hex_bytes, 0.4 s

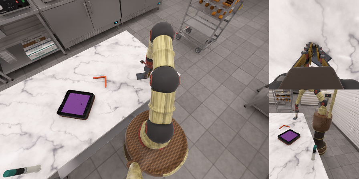R 130 978 693, -1 100 1, -58 0 -81, 14. Base. Camera 1005, 0 88 48, 100 0 0

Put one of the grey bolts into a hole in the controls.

8347FB7BC7F34FA7FDE3E800800800
